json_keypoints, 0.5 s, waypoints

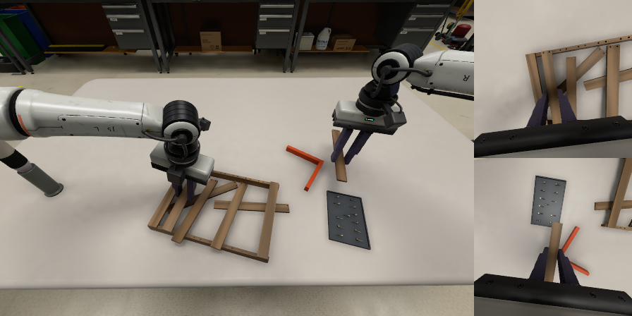R 516 -297 93, 0 0 -100, 26 97 0, 24. L 432 145 39, 5 18 -98, -25 -95 -19, 24. Base. Head 0 48. Camera 149 0 501, 67 0 -74, 0 -100 0
{"right": {"points": [516.2, -296.8, 213.4, 510.4, -318.1, 93.5, 521.6, -275.9, 93.4]}, "left": {"points": [425.4, 123.0, 156.7, 426.2, 124.3, 34.8, 437.2, 165.8, 43.1]}, "base": [0.0, 0.0, 0.000], "head": [0.000, 0.838]}

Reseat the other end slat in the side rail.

{"right": {"points": [516.1, -296.5, 213.4, 513.5, -306.6, 93.4, 518.7, -287.3, 93.4]}, "left": {"points": [425.4, 123.0, 157.7, 424.3, 117.2, 34.3, 439.1, 172.9, 45.6]}}
